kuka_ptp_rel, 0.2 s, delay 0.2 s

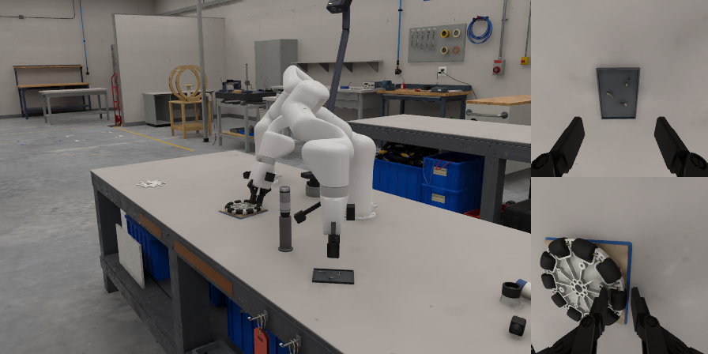R joints 139 39 -71 146 57 21 101, 317 -4 799, 34 3 -94, -93 -17 -34, 32. L joints 17 54 -72 102 56 69 -115, 494 676 852, -1 -1 -100, -68 -74 1, 88. Camera 1299 1582 1344, -53 -82 -24, -84 55 -2

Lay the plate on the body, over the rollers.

R: PTP_REL {A1 6.04, A2 -0.06, A3 -8.16, A4 0.58, A5 -3.84, A6 4.09, A7 1.72}
